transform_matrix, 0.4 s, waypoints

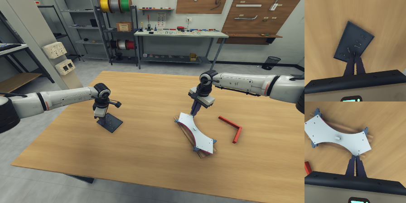R 568 -266 63, 2 -1 -100, 85 52 1, 6. L 532 316 18, -2 29 -96, -100 -7 0, 7. Base. Head 0 44. Camera 151 -1 567, 72 0 -69, 0 -100 0
right matrix: -0.519 0.855 0.017 0.568 0.855 0.519 -0.015 -0.266 -0.022 0.007 -1.000 0.063; gripper: 0.006
left matrix: 0.065 -0.998 -0.023 0.532 -0.955 -0.069 0.289 0.316 -0.290 0.003 -0.957 0.018; gripper: 0.007
base: 0.000 0.000 0.000
head: -0.002 0.766

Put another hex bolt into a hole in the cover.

right matrix: -0.518 0.855 0.013 0.568 0.855 0.518 -0.014 -0.265 -0.019 0.004 -1.000 0.061; gripper: 0.000
left matrix: 0.065 -0.998 -0.021 0.533 -0.956 -0.068 0.286 0.316 -0.286 0.001 -0.958 0.013; gripper: 0.009
